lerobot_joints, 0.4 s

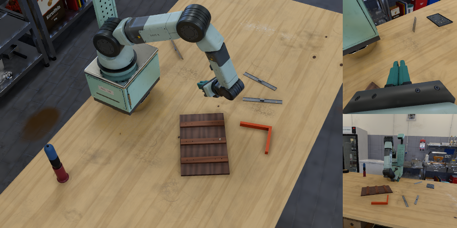R joints -9 61 4 100 26 70 13, 300 133 104, -76 31 -58, 36 93 1, 5. Camera 917 -1001 1465, -37 53 -77, 86 51 -6
{"j1.pos": -8.7, "j2.pos": 60.7, "j3.pos": 3.5, "j4.pos": 100.1, "j5.pos": 25.5, "j6.pos": 70.3, "j7.pos": 12.5, "grip.pos": 6}

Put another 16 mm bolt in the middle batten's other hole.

{"j1.pos": 11.0, "j2.pos": 65.0, "j3.pos": 0.1, "j4.pos": 100.7, "j5.pos": 37.2, "j6.pos": 76.2, "j7.pos": 9.2, "grip.pos": 4}
